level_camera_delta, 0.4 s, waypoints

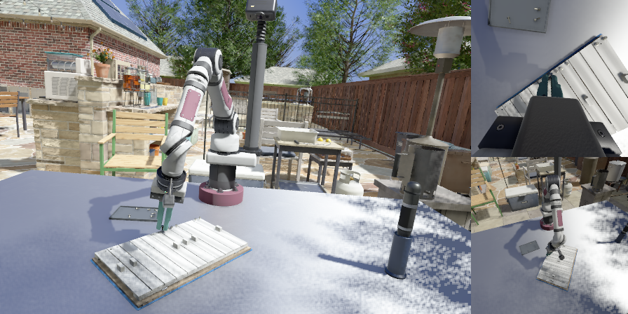R -167 353 719, -18 94 30, 98 15 12, 6. Camera 396, 2 21 98, 100 -7 0

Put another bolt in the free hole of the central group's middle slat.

R501506500500500500494
